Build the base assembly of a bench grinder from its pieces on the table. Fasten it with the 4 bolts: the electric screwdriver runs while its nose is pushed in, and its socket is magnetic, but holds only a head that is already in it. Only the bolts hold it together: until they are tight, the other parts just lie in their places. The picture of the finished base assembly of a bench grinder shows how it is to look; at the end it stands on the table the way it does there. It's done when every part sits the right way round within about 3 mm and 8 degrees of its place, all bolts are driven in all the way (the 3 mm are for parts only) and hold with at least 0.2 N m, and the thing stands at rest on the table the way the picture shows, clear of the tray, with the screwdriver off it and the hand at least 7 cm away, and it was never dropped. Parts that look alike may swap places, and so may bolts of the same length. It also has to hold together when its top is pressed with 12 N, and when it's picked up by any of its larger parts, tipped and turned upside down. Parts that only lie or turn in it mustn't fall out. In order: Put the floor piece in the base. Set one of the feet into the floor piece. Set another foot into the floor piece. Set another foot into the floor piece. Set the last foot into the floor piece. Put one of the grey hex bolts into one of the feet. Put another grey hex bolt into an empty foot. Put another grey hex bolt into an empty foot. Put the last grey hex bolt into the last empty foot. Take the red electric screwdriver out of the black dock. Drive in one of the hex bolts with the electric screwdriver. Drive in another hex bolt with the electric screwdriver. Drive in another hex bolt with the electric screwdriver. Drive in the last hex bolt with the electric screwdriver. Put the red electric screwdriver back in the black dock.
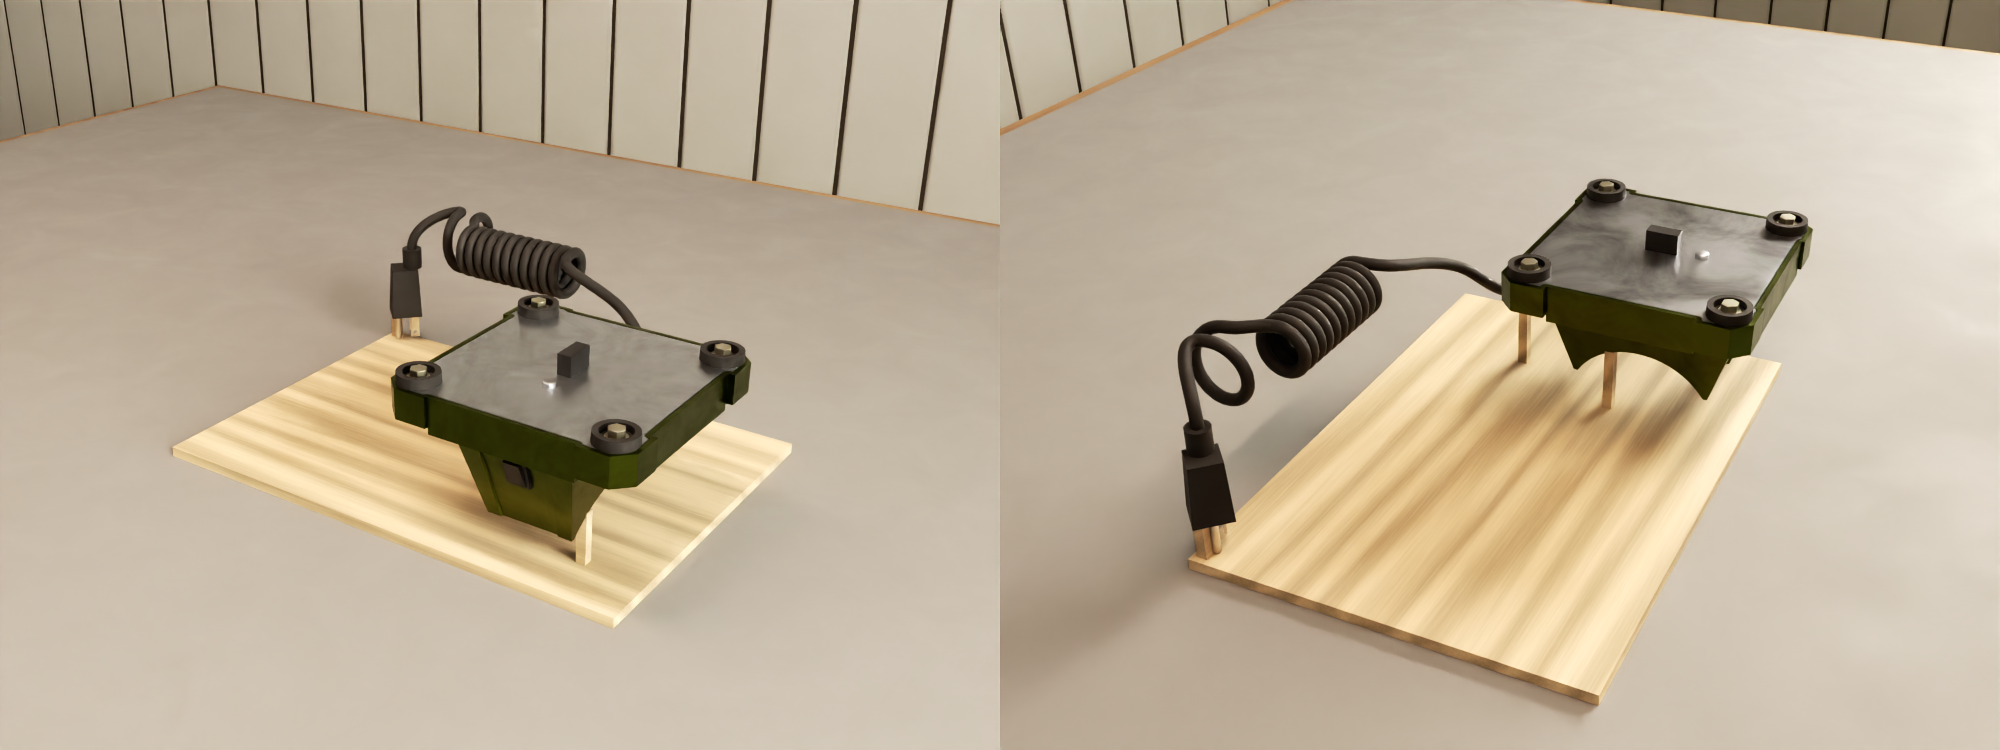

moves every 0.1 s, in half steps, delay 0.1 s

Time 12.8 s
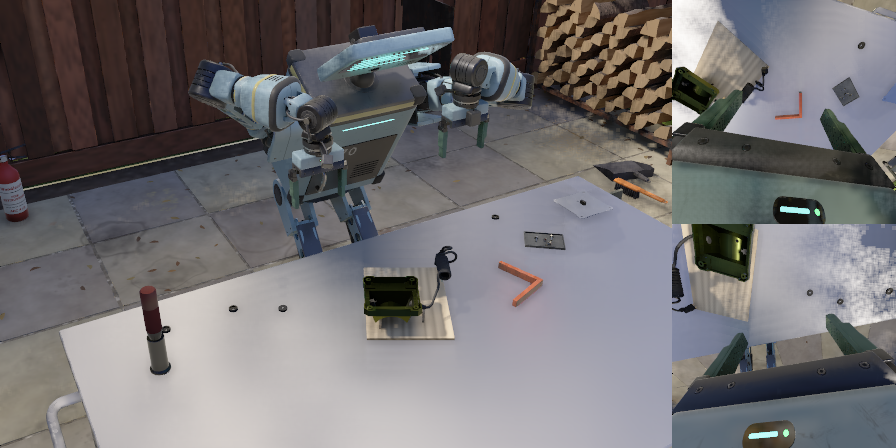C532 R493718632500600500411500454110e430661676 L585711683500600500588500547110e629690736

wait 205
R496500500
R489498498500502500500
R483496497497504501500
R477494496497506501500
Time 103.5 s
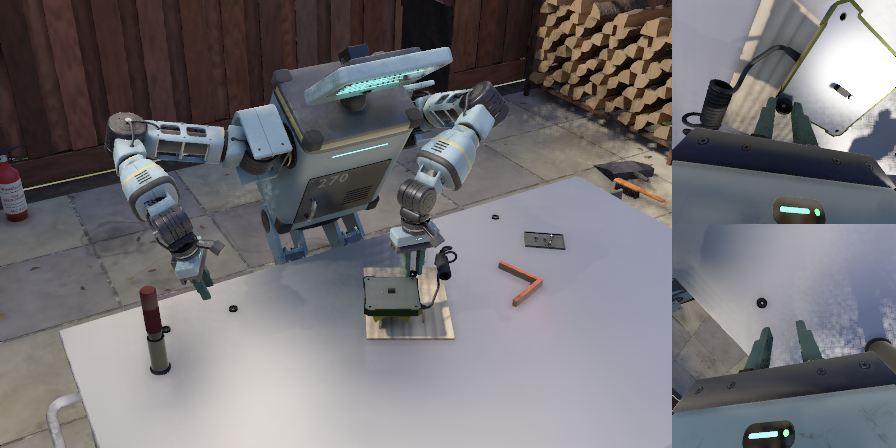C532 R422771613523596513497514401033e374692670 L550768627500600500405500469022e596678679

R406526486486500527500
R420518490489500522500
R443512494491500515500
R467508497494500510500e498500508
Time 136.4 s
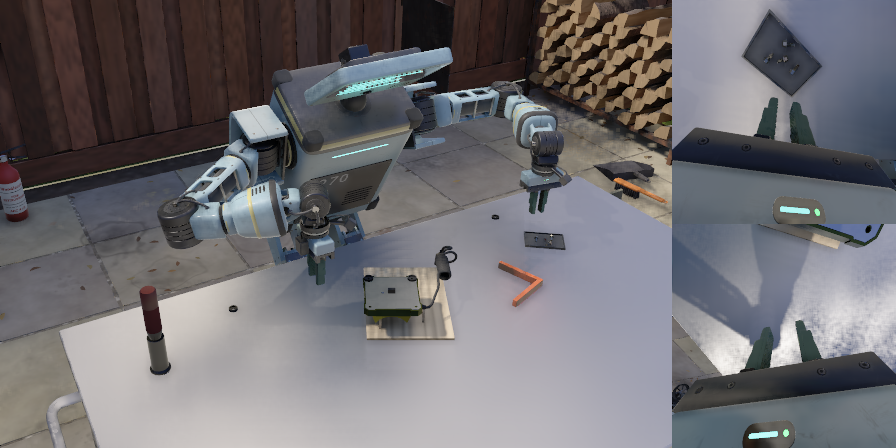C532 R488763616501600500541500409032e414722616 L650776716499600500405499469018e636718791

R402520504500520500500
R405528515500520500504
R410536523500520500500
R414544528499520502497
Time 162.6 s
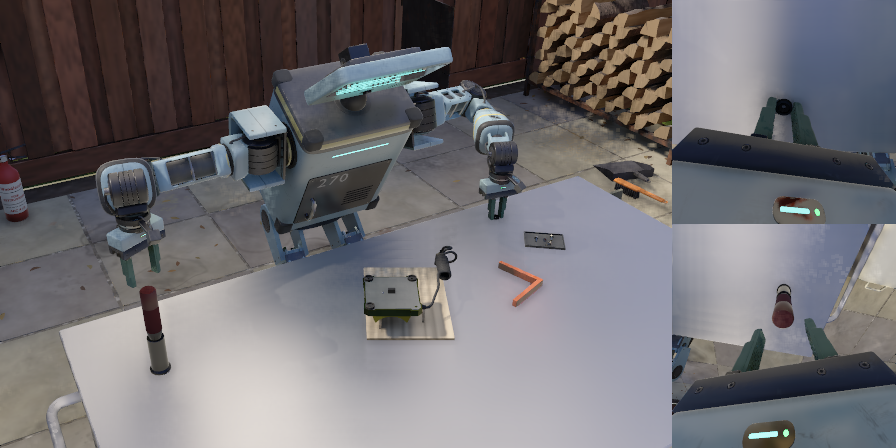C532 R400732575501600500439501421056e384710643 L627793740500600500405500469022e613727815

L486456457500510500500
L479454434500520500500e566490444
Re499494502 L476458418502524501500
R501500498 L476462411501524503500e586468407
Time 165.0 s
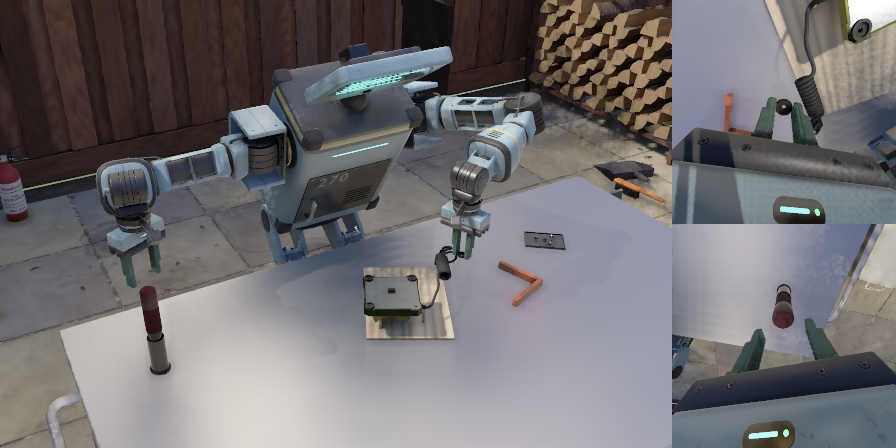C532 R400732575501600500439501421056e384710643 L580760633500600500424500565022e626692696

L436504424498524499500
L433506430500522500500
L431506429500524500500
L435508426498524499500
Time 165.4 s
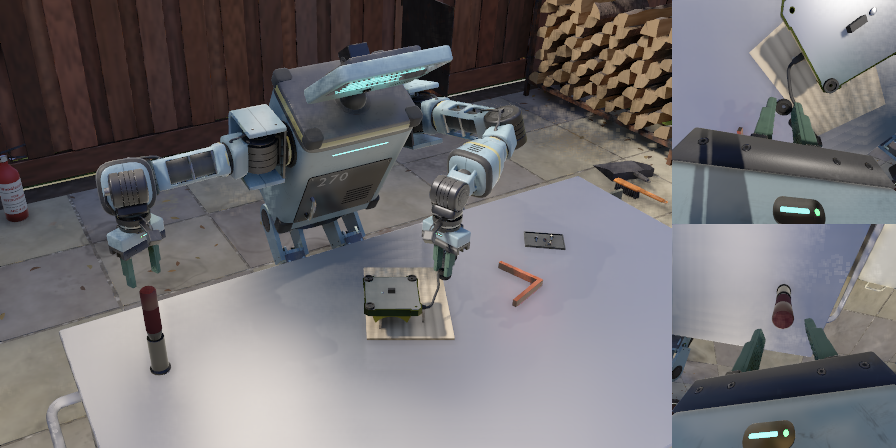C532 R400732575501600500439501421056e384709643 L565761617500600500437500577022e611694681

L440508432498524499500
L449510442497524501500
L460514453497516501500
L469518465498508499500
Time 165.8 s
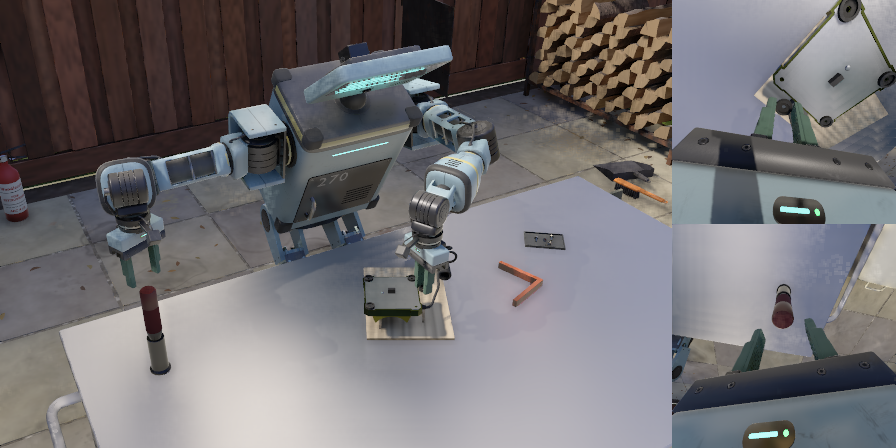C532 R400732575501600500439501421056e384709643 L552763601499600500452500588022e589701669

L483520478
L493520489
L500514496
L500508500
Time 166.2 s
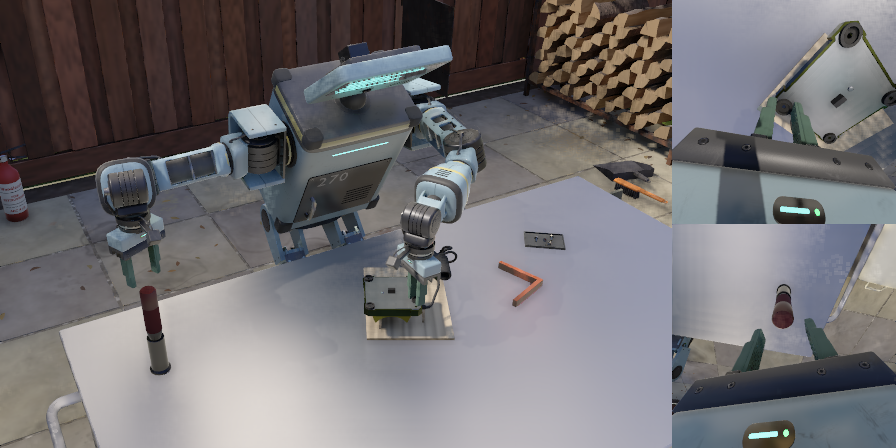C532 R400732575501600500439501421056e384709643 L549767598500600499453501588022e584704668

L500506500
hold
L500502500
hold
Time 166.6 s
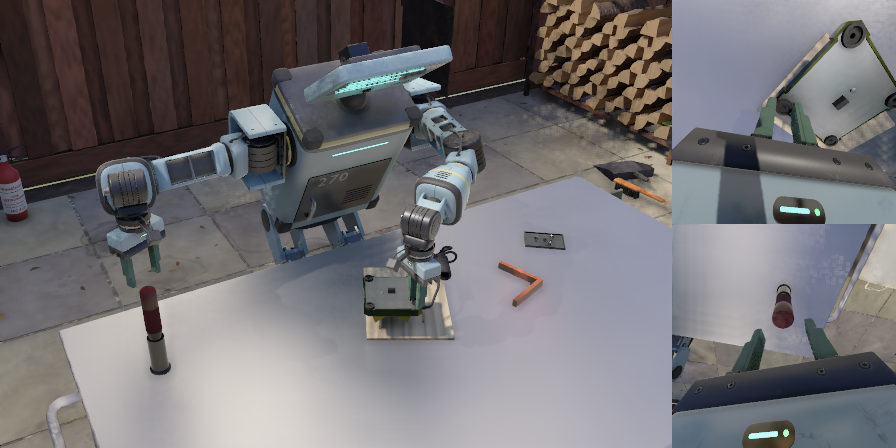C532 R400732575501600500439501421056e384709643 L549768598500600499453501588022e584705667

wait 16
L500504500
L499512502502500501500
L497514501
L498508499
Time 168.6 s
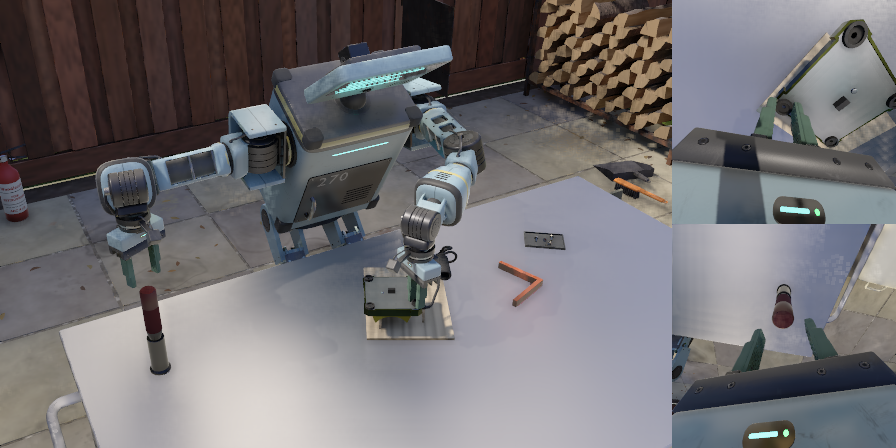C532 R400732575501600500439501421056e384709643 L549769598500600500453500588022e584706667

L501504498
hold
L500502500
L500502500500500500514
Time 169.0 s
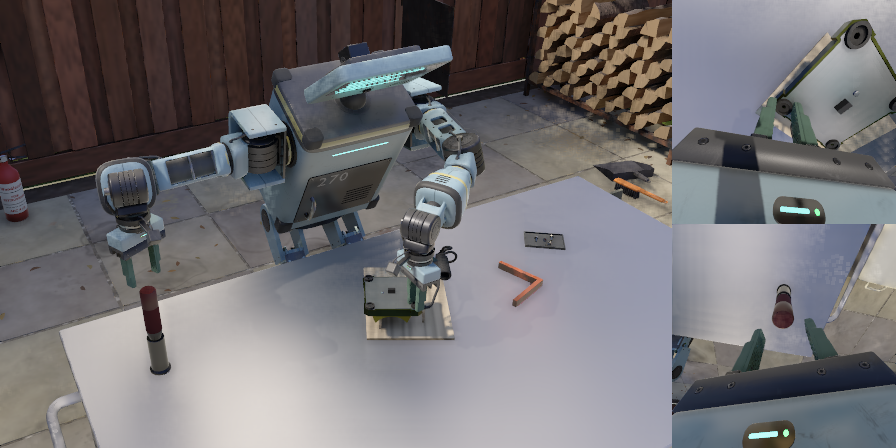C532 R400732575501600500439501421056e384709643 L549770598500600500453500588022e583706667

L500500500500500500510
hold
L500500500
hold
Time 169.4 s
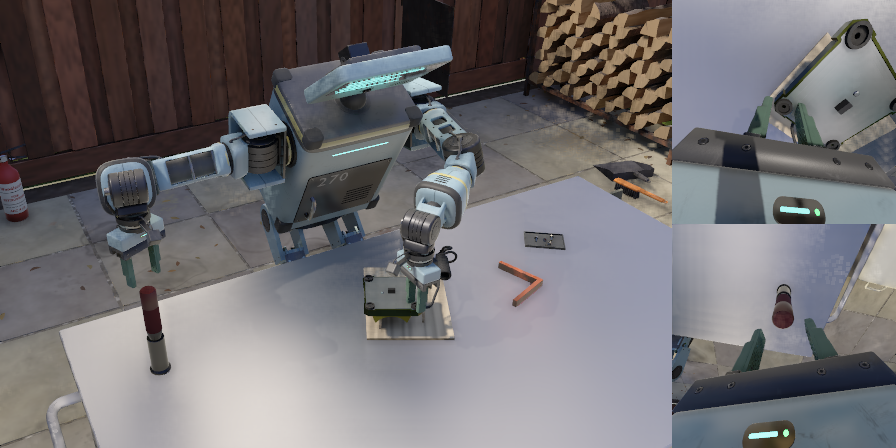C532 R400732575501600500439501421056e384709643 L549771598500600500453500588032e583707667

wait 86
L506488506
L513470513500500500503
L524466522500484500500
L535474530500462500497
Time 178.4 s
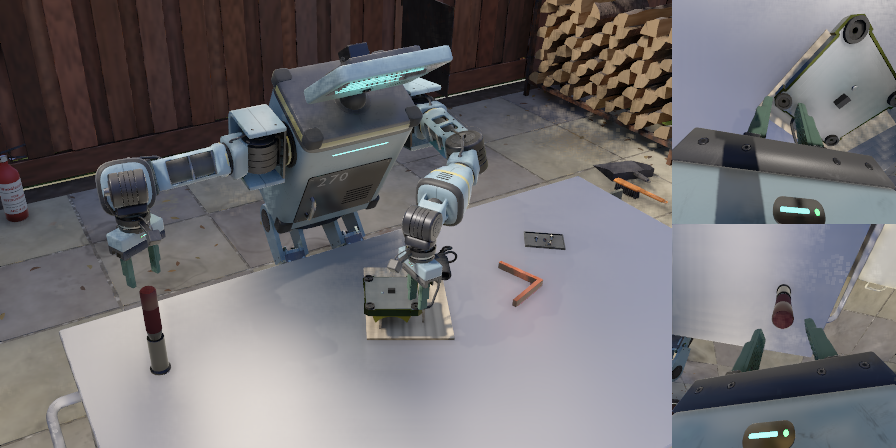C532 R400732575501600500439501421056e384709643 L551768599500600500453500588033e586704668

L546482539500448500500
L553486548499442502500
L557488553499440502500
L561490555499440502500
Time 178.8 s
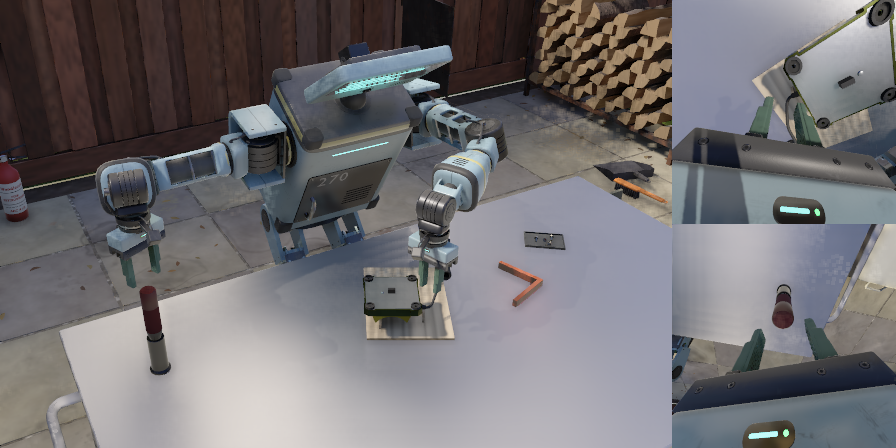C532 R400732575501600500439501421056e384709643 L560763608500600499425501566030e600699674

L561488555499440502500
L561488555502438501500e561472550
Re500500500 L561488555502438501503
L561490555501440503497e554478558
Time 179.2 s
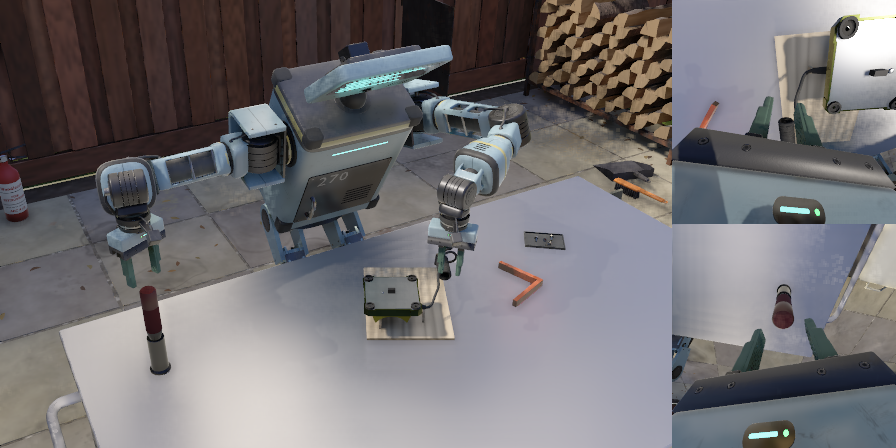C532 R400732575501600500439501421056e383708643 L573760620499600498403500526030e616693685

L561496557501438503500
L562486553499438502495
L561496555501438503500
L559500554501440503500
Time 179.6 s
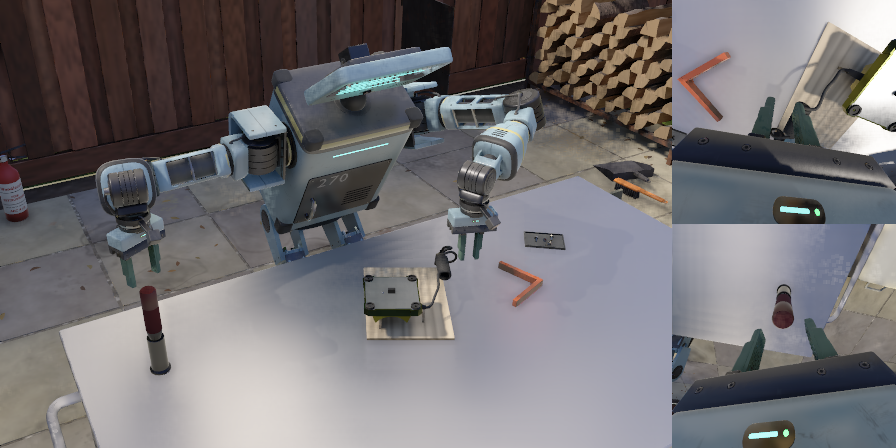C532 R400732575501600500439501421056e384710643 L586758633499600496402498479026e627689699

L561502555501440503500
L561504555501440503500
L562506553502440501503e533496566
L562508553501440503500
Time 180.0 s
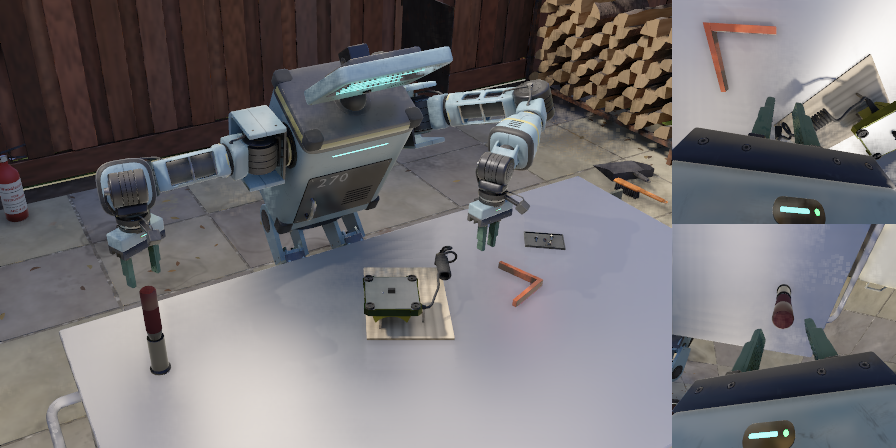C532 R400732575501600500439501421056e384710643 L599759645498600496422496438026e637689714

L561512555501438503497
L560518556501438503494
L557516553499440502500
L556518554501440503500
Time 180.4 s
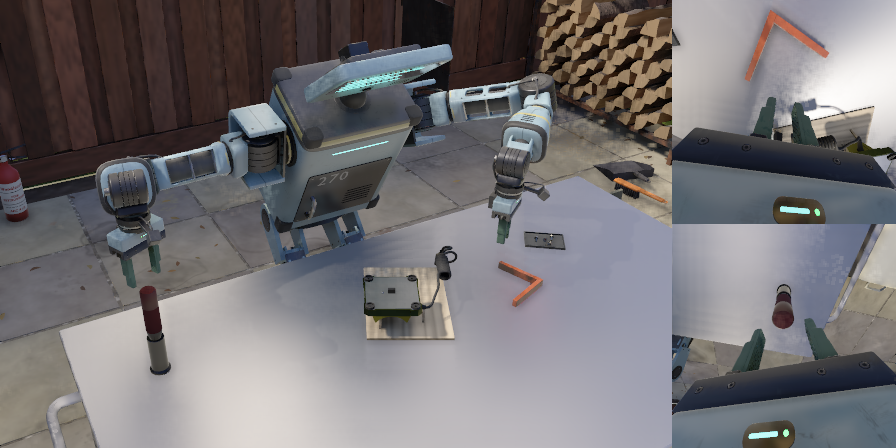C532 R400732575501600500439501421056e383709643 L613761657498600495458495409023e643691729

L557520553501440503500
L559522549500440504500
L559526549500438504500
L559528549501438503497
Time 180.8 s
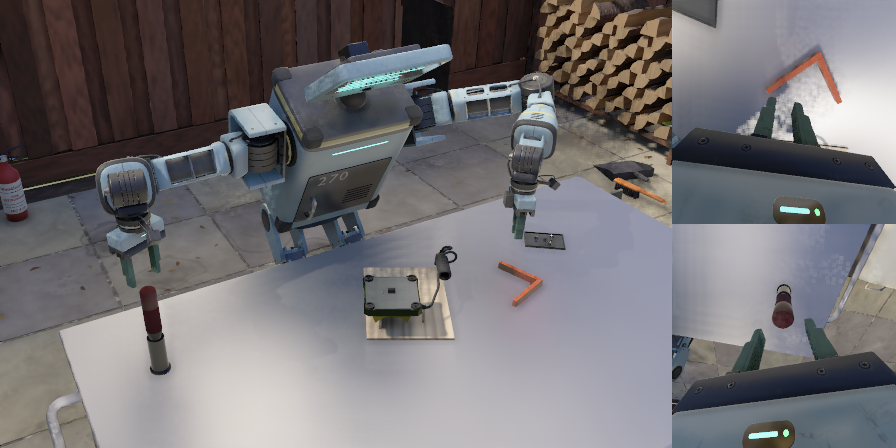C532 R400732575501600500439501421056e383709643 L627766670498600494509494401023e647698748

L559530554501440503507
L559528554500440504500
L557530553500440504500
L556530550500440504500
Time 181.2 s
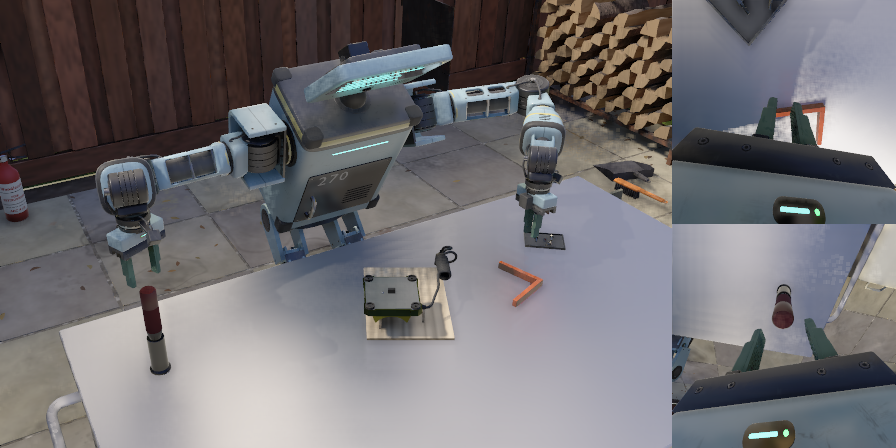C532 R400732575501600500439501421056e383709643 L638772680498600493548495413020e647703759

L554530546501440505500
L554530546501440505503
L547528542501442503500
L541528536501444503495
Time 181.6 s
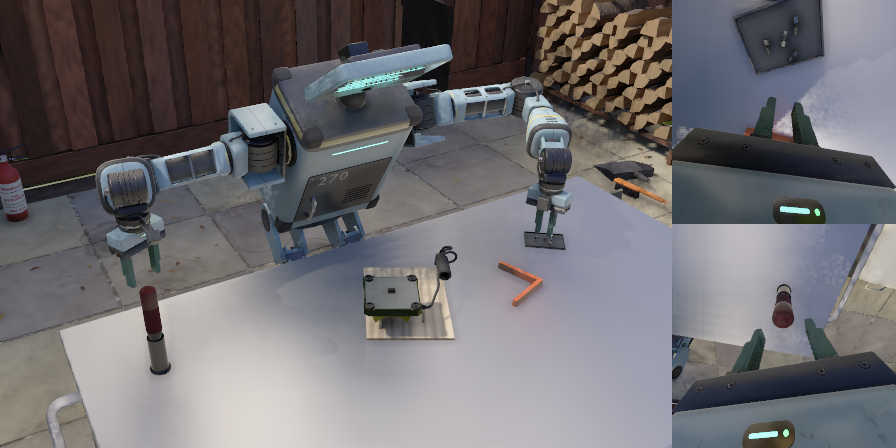C532 R400732575501600500439501421056e383708643 L650779691497600492583498444023e645709770

L535524530501456503500
L529522526501470503500
L521522519499484502500
L516526516
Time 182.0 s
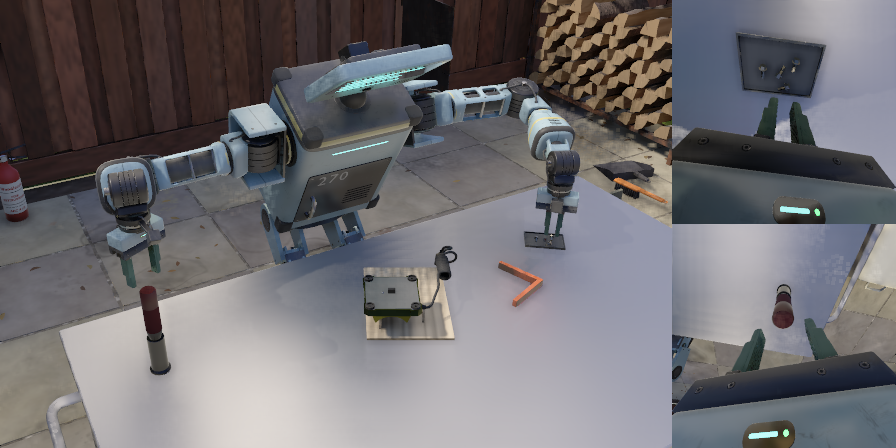C532 R400732575501600500439501421056e383708643 L658785698498600492597500476018e643712776

L508520510
hold
hold
hold
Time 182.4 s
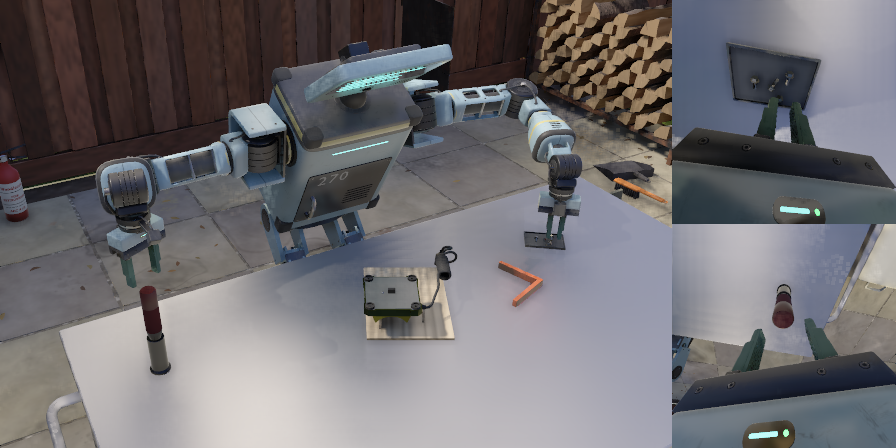C532 R400732575501600500439501421056e383709643 L660788700498600491597500476018e643712777

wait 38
L502500504
L507502520
L509506536500502500500
L511508544
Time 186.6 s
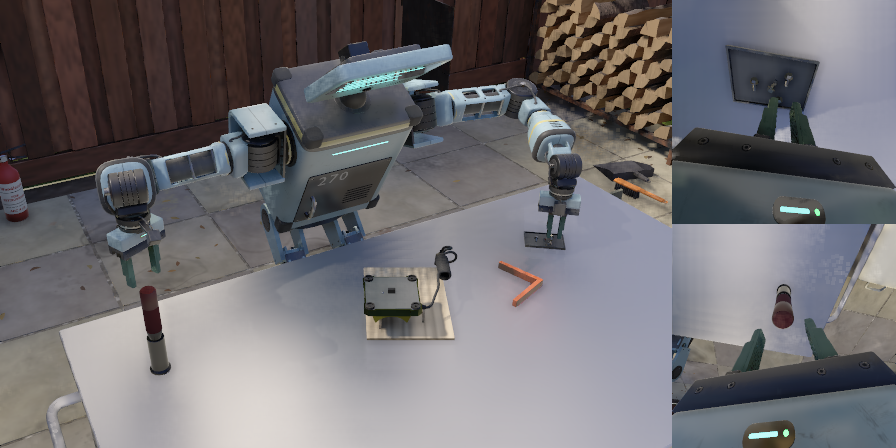C532 R400732575501600500439501421056e383709643 L661788702498600491597500476018e642713778

L510510541500502500500
L505518526
L502522513
L501518505
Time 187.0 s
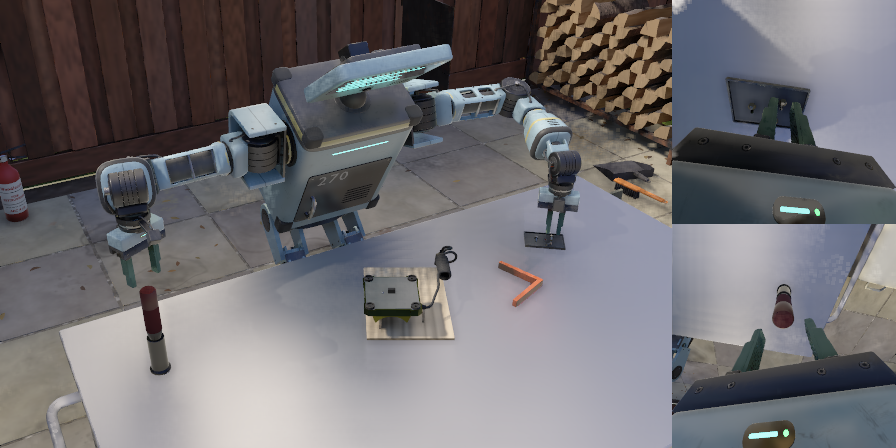C532 R400732575501600500439501421056e383709643 L662791710498600491597500475018e639714784

L502514501
L500508500
L498504499
L498502499
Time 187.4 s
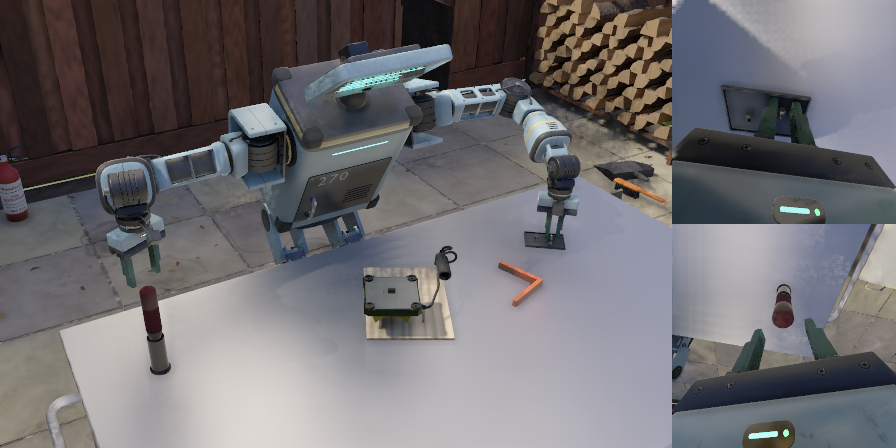C532 R400732575501600500439501421056e383709643 L663794711498600491597500475018e640715784

L500502500
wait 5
L500502500500500500482
hold
hold
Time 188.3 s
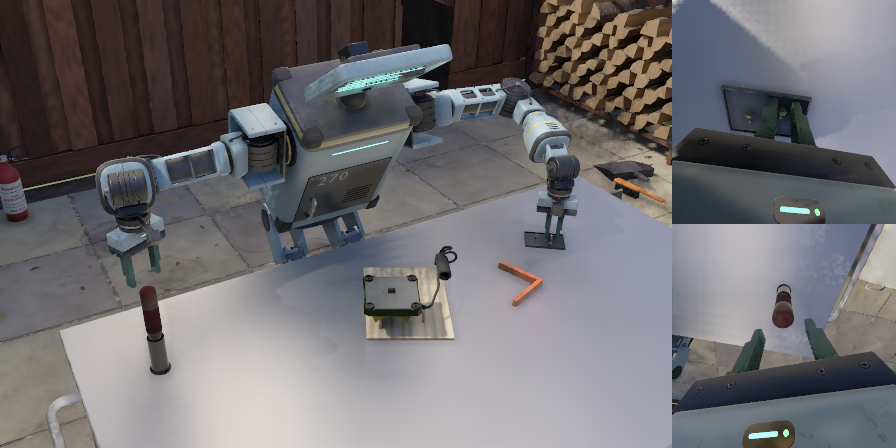C532 R400732575501600500439501421056e383709643 L662794711498600491597500475011e640715784

hold
hold
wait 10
L496488495
L487468490
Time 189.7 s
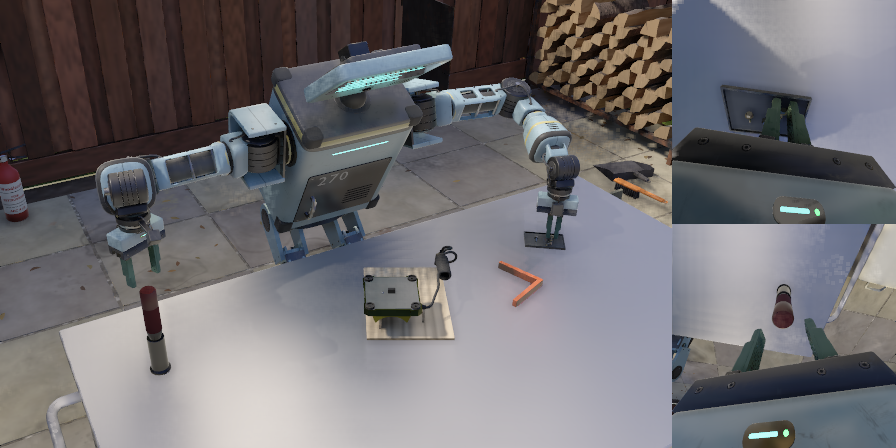C532 R400732575501600500439501421056e383709643 L662794711498600491597500475011e640715784

L471456478497514498500
L453456465492536493500
L440458453487548490500
L431458445486552489500
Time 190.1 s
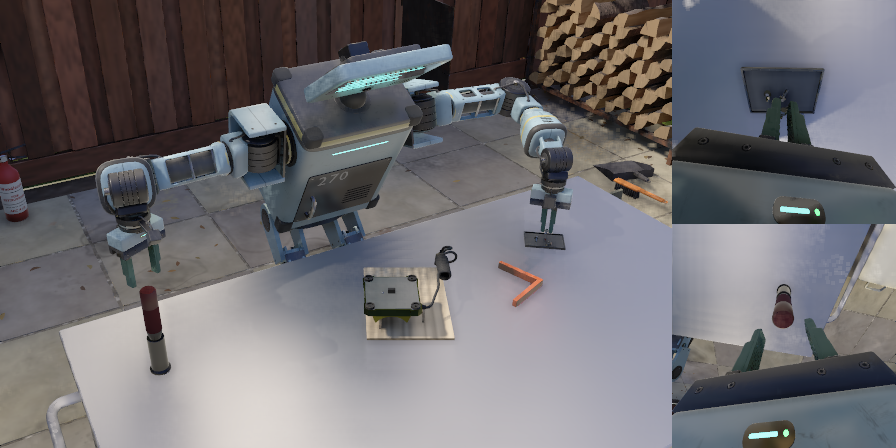C532 R400732575501600500439501421056e383709643 L655785704500599488591495458011e639714785

L424458443487552487500
L425458446487550487500
L425458446488550486500
L426460444487550483500
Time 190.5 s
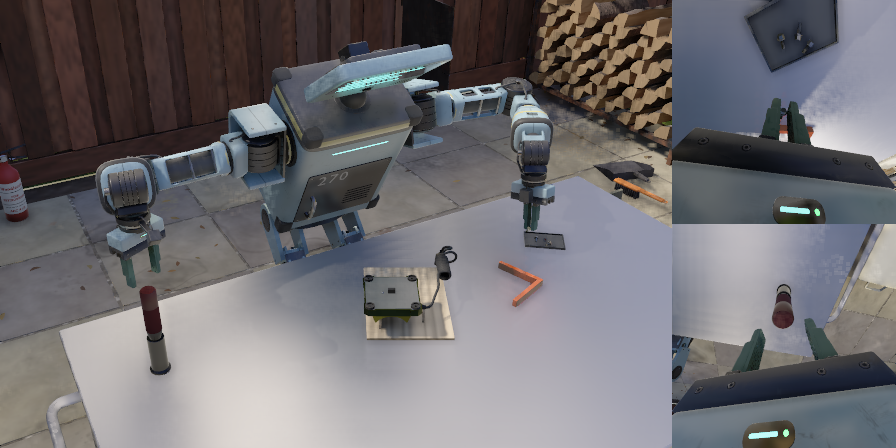C532 R400732575501600500439501421056e383709643 L636774691503597476563479425011e641712780

L425462442487552483500
L426462440488552481500e517476445
Re501504498 L425462439487550478500
L423462438487550478500e514464425
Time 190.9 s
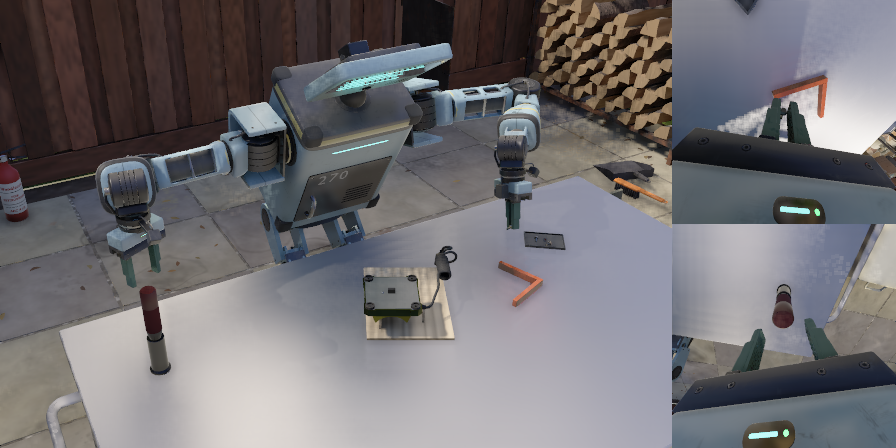C532 R400731575501600500439501421056e383708643 L622767679506594467531466411011e644709772

Re502506497 L422466440488550477500
L423470438489550475500e504454407
L424484441490548473500
L421478437490546471500
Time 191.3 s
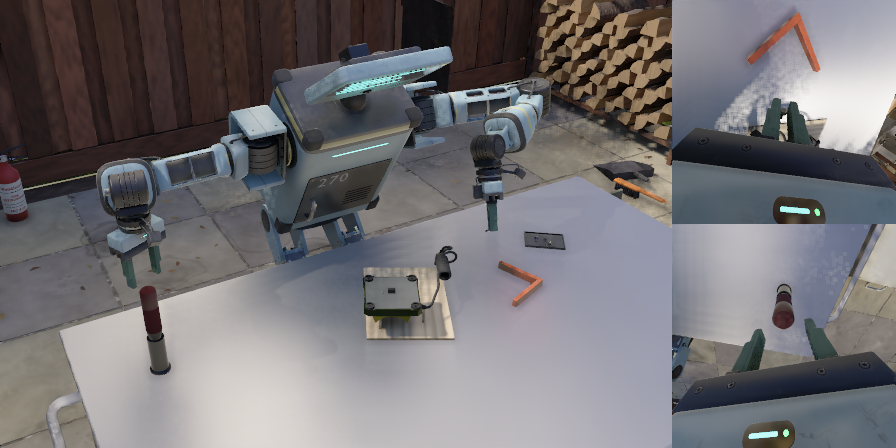C532 R400732575501600500439501421056e384710643 L606760665508590456489457410011e647702753

L418488438491544472500e481462384
Re498492503 L420490439491544472500
L418492438491546469500
L419496440491544469500
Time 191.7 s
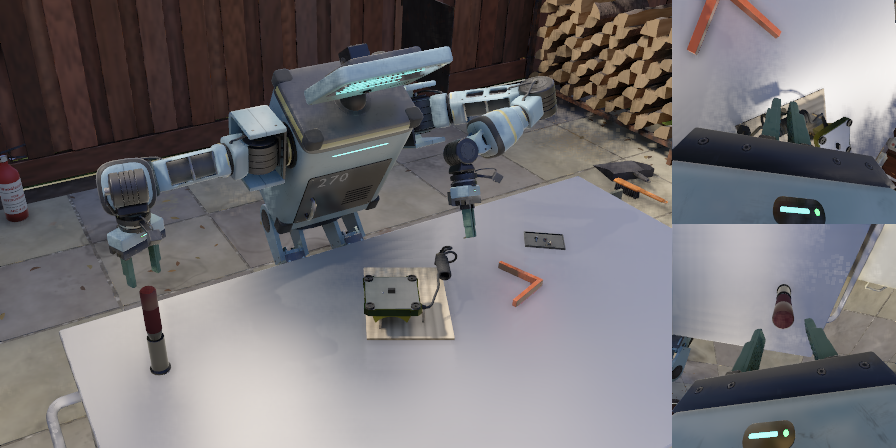C532 R400731575501600500439501421056e384710643 L588757651512584447450459424011e643693728

L418502442492542467500
L416498438492542467500e432478395
L415500440493542465500
L416500441492540463500e416480410
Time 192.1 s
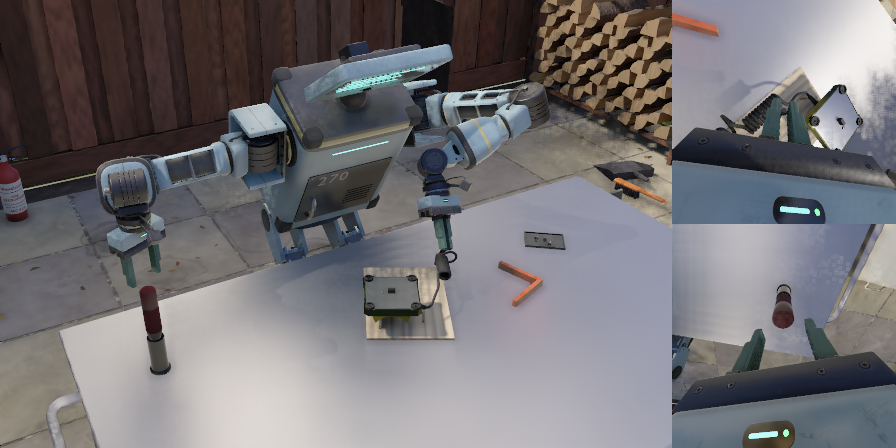C532 R400732575501600500439501421056e383709643 L570757638514578438420472447011e631688703

L427504450492538463500
L444506457494536464500
L458512466496526475500e444494457
L465520472499510490500
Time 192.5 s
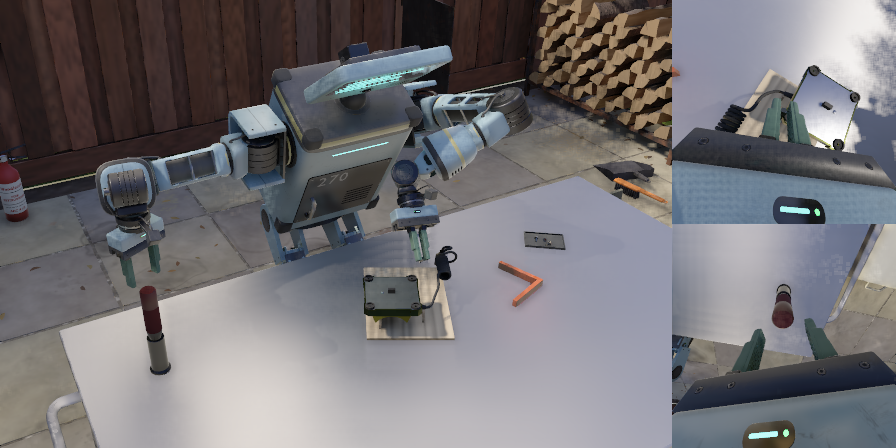C532 R400732575501600500439501421056e383708643 L554759626516570431403497474011e611685685

L477522484499502497500
L490522494
L497516498
L498512499
